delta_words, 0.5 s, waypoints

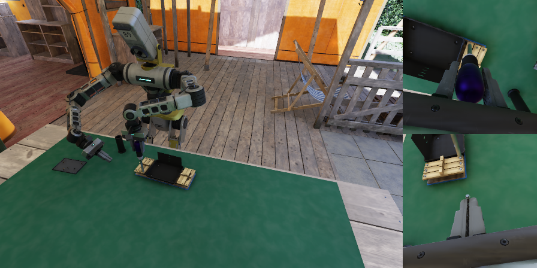R -475 768 818, 79 57 -22, -26 0 -96, 2. L -295 663 782, 0 100 0, -98 0 21, 35. Base. Camera 852, 1 59 81, 100 -2 0

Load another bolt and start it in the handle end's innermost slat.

R right 0 close 2 L left 8 up 25 away 1 tipaway 1 tipleft 3 close 35 B500500500
